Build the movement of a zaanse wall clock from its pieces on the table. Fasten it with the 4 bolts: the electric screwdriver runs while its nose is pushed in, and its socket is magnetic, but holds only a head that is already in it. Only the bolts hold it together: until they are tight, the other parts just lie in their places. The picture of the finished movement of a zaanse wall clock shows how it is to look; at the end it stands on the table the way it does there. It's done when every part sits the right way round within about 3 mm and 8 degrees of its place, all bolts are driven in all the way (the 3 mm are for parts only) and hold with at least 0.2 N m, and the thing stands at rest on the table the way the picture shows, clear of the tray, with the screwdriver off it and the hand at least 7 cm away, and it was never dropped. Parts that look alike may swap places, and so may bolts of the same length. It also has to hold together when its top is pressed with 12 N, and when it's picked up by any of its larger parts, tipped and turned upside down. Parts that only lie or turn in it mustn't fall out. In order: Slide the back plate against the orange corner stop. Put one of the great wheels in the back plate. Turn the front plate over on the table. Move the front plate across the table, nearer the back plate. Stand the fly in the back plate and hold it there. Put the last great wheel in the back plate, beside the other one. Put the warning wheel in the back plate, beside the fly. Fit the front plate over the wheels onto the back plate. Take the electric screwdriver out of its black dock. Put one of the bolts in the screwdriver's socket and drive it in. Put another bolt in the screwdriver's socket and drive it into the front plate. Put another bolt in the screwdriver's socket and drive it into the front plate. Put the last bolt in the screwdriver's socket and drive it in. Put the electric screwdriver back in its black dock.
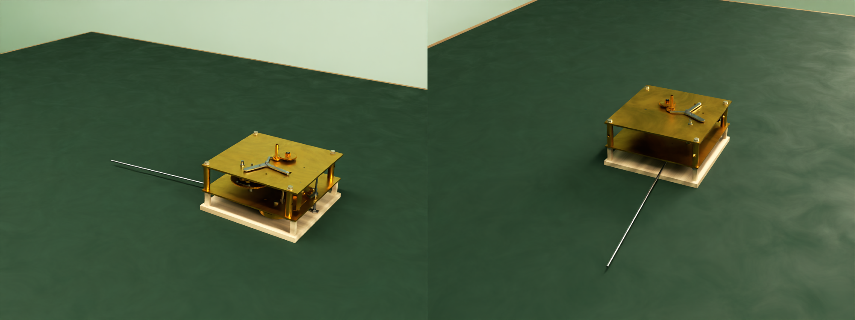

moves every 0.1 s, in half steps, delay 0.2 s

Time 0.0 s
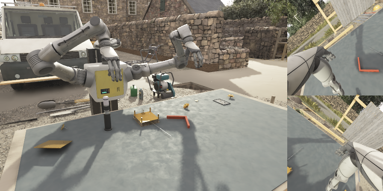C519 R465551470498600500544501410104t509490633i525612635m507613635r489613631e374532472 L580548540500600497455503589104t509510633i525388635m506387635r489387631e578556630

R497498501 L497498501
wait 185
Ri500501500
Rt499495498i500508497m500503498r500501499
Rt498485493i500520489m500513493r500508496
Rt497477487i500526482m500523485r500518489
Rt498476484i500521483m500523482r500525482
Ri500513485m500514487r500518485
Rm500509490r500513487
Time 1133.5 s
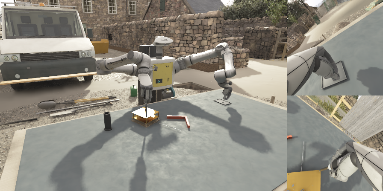C519 R505591488487599505520508402019t515528633i527564636m507563635r489547560e431554559 L666625584502600498421500439000t519455622i520444623m507452568r489453560e669535639

Rt491526491 L506498502497450501500
Rt491526491 L507500504497450501500
Rt491526491 L505502503497450501500
Rt491526491 L505500503497450501500
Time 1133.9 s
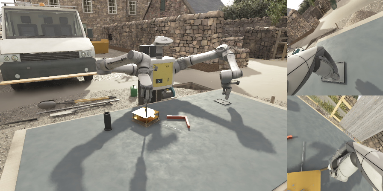C519 R505591488487599505520508402019t515528633i527564636m507563635r489547560e431554559 L667625584502600497449498414000t519455622i520444623m507452568r489453560e670539637

Rt491526491 L506500502494450501500e503516495
Rt491526491 L506500502494450501500
Rt491526491 L505500503497450501500
Rt491526491 L505502503497452501500
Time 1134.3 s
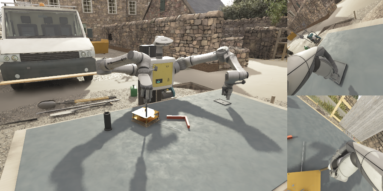C519 R505591488487599505520508402019t515528633i527564636m507563635r489547560e431554559 L667625584503600495483496401000t519455622i520444623m507452568r489453560e671543637

Rt491526491 L506502502496452499500
Rt491526491 L506500502494452501500
Rt491526491 L505504503496462502500
Rt491526491 L503508502497476501500
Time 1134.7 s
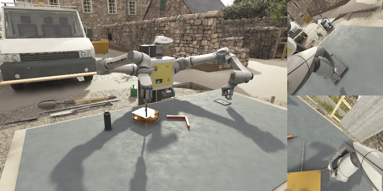C519 R505591488487599505520508402019t515528633i527564636m507563635r489547560e431554559 L667625584505600494520493402000t519455622i520444623m507452568r489453560e673546638

Rt491526491 L502514501
Rt491526491 L500516500t501493497
Rt491526491 L500516500t501493497
Rt491526491 L502516501t501493497
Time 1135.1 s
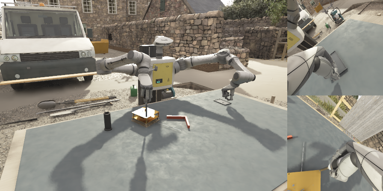C519 R505591488487599505520508402019t515528633i527564636m507563635r489547560e431554559 L668627583506600494539492408000t519455622i520444623m507452568r489453560e675548640

Rt491526491 L502514501t501493497
Rt491526491 L502514501t501493497
Rt491526491 L500510500t501493497
Rt491526491 L500506500t501493497
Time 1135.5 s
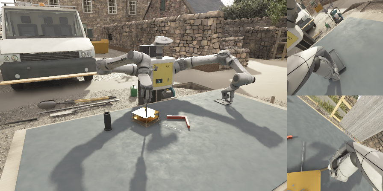C519 R505591488487599505520508402019t515528633i527564636m507563635r489547560e431554559 L668631583506600494539492408000t519455622i520444623m507452568r489453560e675550639

Rt491526491 L499502502t501493497
Rt491526491 L501500503t501493497
Rt491526491 Lt501493497
Rt491526491 Lt501493497
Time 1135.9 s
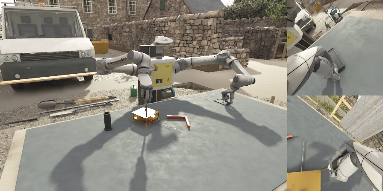C519 R505591488487599505520508402019t515528633i527564636m507563635r489547560e431554559 L668633582506600494539492408000t519455622i520444623m507452568r489453560e675551639

Rt491526491 Lt501493497
Rt491526491 Lt501493497
Rt491526491 Lt501493497
Rt491526491 Lt501493497
Rt491526491 Lt501494497i501505498
Rt491526491 Lt500497499i500502499
Rt491526491 Lt500501500i500499500
Rt491526491 L499496502
Rt491526491 Lt500501500i500499500
